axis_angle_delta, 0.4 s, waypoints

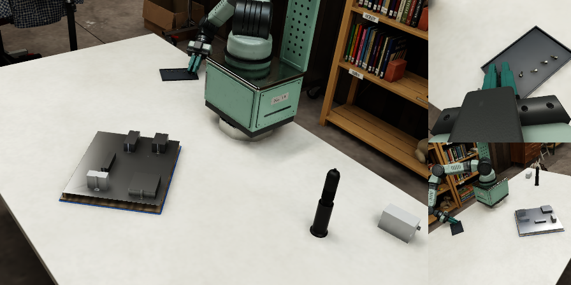R -66 -410 782, 69 45 -58, 54 -84 0, 10. Camera 1040 1033 1687, -54 -62 -57, -78 62 7

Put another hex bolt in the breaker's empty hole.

position: -0.1 -0.1 0.0; rotation: 0.00 0.11 0.99 0.5; gripper: 1.7
